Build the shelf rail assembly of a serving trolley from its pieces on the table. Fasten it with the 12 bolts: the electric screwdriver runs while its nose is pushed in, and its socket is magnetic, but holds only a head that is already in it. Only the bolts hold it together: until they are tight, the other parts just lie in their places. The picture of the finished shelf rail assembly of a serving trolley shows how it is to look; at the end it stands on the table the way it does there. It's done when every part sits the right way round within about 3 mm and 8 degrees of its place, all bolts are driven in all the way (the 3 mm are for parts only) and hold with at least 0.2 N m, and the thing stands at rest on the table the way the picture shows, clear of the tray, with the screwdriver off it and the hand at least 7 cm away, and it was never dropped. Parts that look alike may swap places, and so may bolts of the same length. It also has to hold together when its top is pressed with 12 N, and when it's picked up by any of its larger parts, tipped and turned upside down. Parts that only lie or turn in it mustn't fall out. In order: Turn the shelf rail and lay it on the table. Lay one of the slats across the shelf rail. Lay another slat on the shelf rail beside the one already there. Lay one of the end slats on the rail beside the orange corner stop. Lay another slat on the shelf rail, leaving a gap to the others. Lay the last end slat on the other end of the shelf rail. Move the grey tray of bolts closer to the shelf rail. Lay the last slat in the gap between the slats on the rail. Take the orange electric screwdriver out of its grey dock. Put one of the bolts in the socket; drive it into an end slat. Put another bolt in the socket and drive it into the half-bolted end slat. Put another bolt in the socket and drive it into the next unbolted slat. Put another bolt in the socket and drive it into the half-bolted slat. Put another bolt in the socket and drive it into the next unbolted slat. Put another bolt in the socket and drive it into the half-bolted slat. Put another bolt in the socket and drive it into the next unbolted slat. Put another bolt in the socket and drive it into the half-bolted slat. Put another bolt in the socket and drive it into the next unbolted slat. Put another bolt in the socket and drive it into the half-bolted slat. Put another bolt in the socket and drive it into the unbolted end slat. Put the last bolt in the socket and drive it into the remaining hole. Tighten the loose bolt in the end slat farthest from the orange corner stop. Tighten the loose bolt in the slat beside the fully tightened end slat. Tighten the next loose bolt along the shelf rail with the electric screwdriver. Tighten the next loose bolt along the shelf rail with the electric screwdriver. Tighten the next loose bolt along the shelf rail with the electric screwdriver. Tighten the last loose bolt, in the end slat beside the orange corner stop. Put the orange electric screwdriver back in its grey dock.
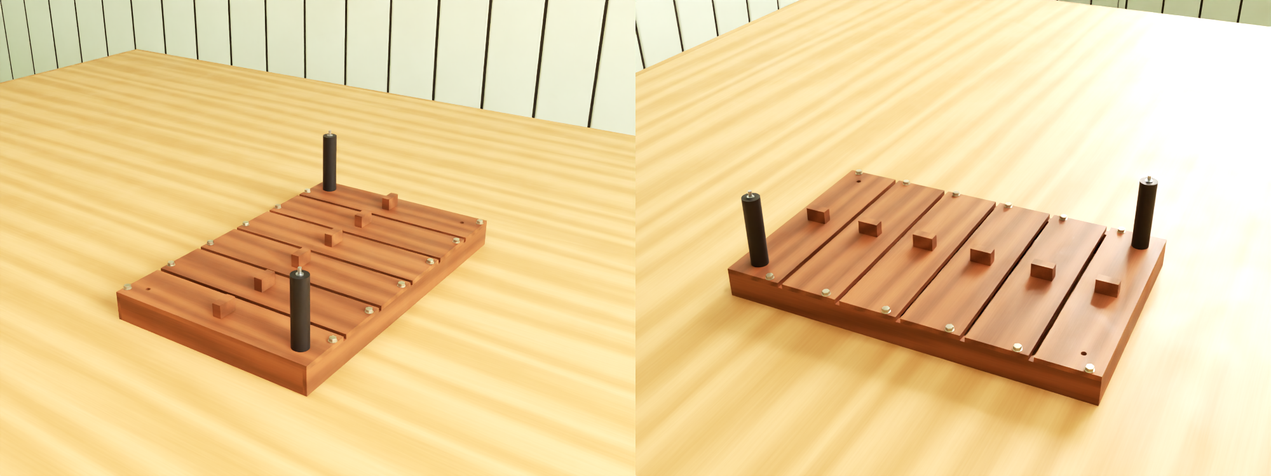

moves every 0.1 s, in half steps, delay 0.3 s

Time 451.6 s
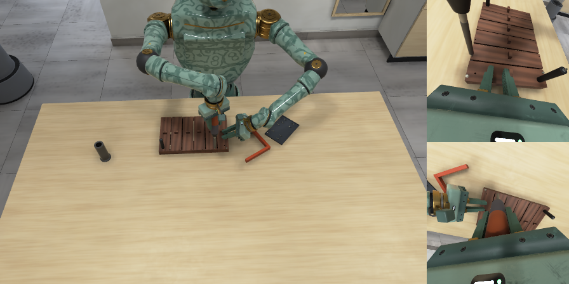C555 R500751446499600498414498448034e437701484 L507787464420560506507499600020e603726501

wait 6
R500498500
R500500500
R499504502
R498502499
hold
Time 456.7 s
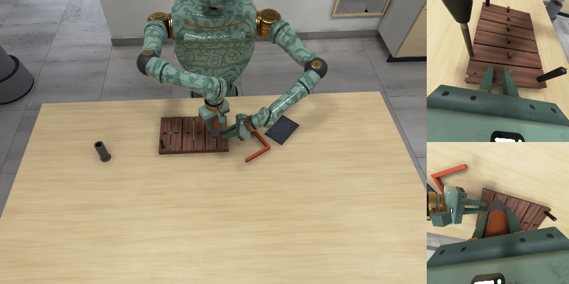C555 R500753445499600498415498448034e437702484 L507787464420560506507499600020e603726501

hold
hold
hold
hold
hold
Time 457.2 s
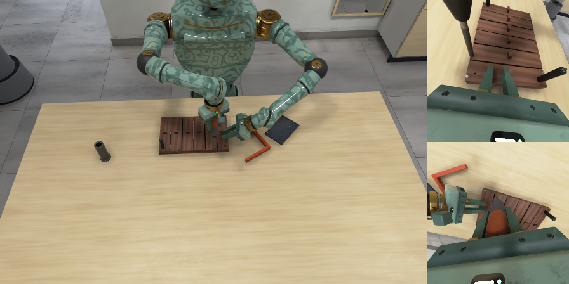C555 R500753445500600498414499448034e437702484 L507787464420560506507499600020e603726501

hold
hold
hold
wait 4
L500500500
L498504499
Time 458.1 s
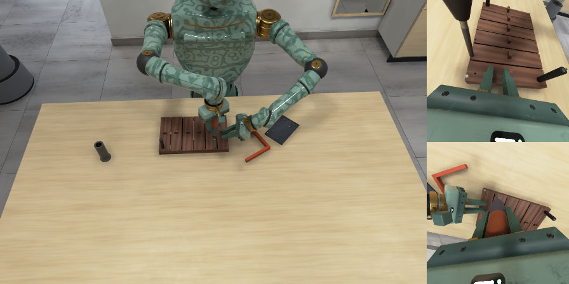C555 R500753445500600498414499448034e437702484 L507787464420560506507499600020e603726501

L498506499
L500508500
R499496502 L500508500
L499506502
L499504502
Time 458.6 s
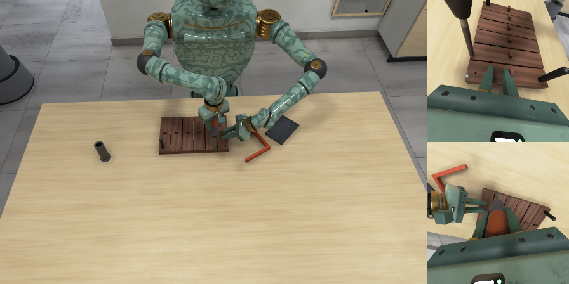C555 R500753445500600498415499448034e437702484 L507788464420560506507499600020e603727501

R499494502
R499490502
R499484502
R501478503
R504474506
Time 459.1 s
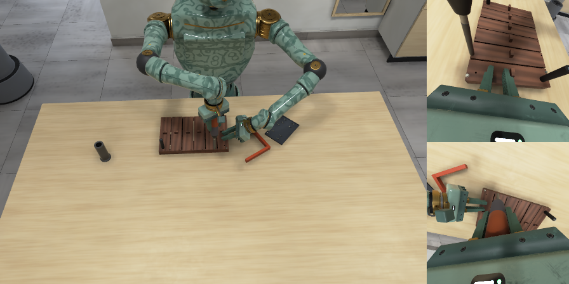C555 R499753445500600498414499448034e436702484 L507789463420559506507499600020e603728501

R507472509
R513472516 L502500501
R522472526 L504494501
R530472533 L510482502501498498500
R533472537 L518468503501498498500
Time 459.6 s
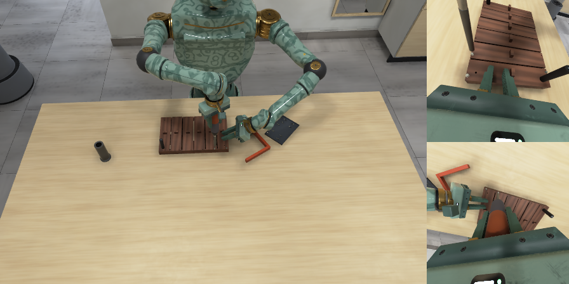C555 R500748446500600498414498448034e437698485 L507789463420559506507499600020e603728501

R534476539 L532464502509494495497
R533478537 L545468501519484490496
R531478536 L555480502531472482500
R530476538 L559494508542462476497e514436508
R530476538 L560506511548452472500
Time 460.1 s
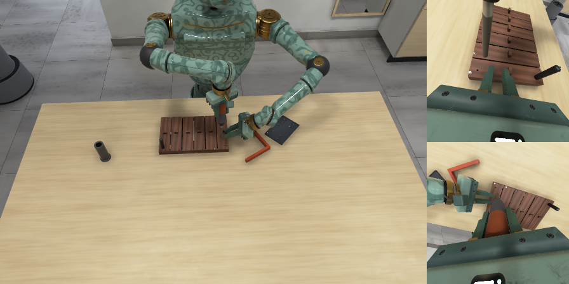C555 R508742454499600498414498448034e441695486 L511783463421561506505497600017e606723502

R530476538 L560510511551444469497
R532474538 L563510510550440466500e499444508
R533476541 L564514512547438467497e505466510
R534476539 L565516510543434467500e514488514
R533480537 L566518507538432468505e518502516
